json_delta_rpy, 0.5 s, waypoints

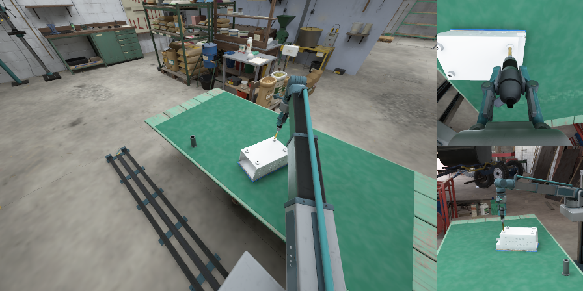R 781 443 286, 1 1 -100, 96 -27 0, 29. Base. Head 44 46. Camera 13 225 811, 50 48 -72, 69 -72 0

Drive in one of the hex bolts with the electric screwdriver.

{"arm": {"position": {"x": 0.0, "y": 0.0, "z": -6.0}, "rotation": {"roll": 0.3, "pitch": 0.4, "yaw": 0.0}, "grip": 0.00}, "base": {"forward": 0.0, "left": -0.6, "turn_left": 0.0}, "head": {"pan": -0.6, "tilt": 0.1}}
